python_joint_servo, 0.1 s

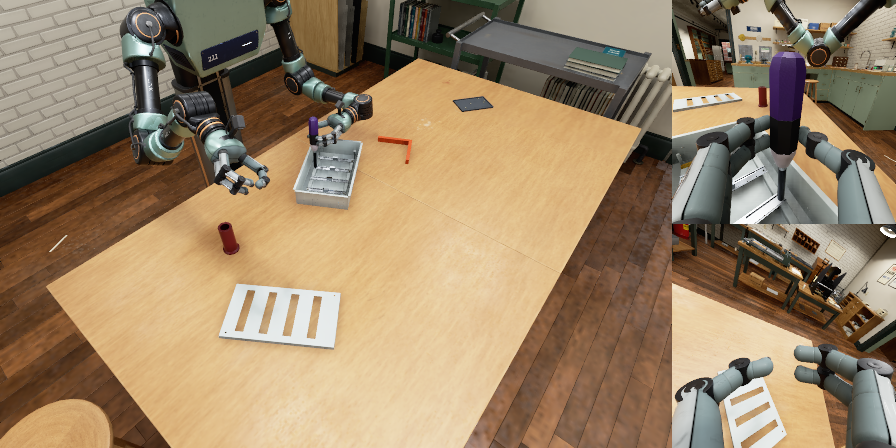R joints 30 29 105 16 -66 73, 701 -400 364, 92 -14 -36, 6 -87 49, 20, tips 0 -19 129, 12 18 131, -12 18 131. L joints 6 8 88 93 -96 3, 428 57 135, -9 -99 -9, -100 10 -1, 24, tips 0 21 145, 12 -20 146, -12 -20 146. Torso joints 689. Base. Camera 1212 -739 877, -46 52 -72, 76 65 -1
right.servo_j([0.525, 0.509, 1.840, 0.279, -1.161, 1.282])
right.gripper.move(0.020)
right.move_thumb(0.000, -0.019, 0.129)
right.move_index(0.012, 0.018, 0.131)
right.move_middle(-0.012, 0.018, 0.131)
left.servo_j([0.101, 0.141, 1.535, 1.622, -1.679, 0.046])
left.gripper.move(0.024)
left.move_thumb(0.000, 0.021, 0.145)
left.move_index(0.012, -0.020, 0.146)
left.move_middle(-0.012, -0.020, 0.146)
torso.move(0.689)
base.move(0.000, 0.000, 0.000)

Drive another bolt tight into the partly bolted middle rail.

right.servo_j([0.527, 0.508, 1.838, 0.279, -1.161, 1.281])
right.move_thumb(0.000, -0.018, 0.129)
right.move_index(0.012, 0.017, 0.131)
right.move_middle(-0.012, 0.017, 0.131)
left.servo_j([0.103, 0.140, 1.525, 1.617, -1.681, 0.040])
left.gripper.move(0.010)
left.move_thumb(0.000, -0.002, 0.135)
left.move_index(0.012, -0.001, 0.139)
left.move_middle(-0.012, -0.003, 0.139)
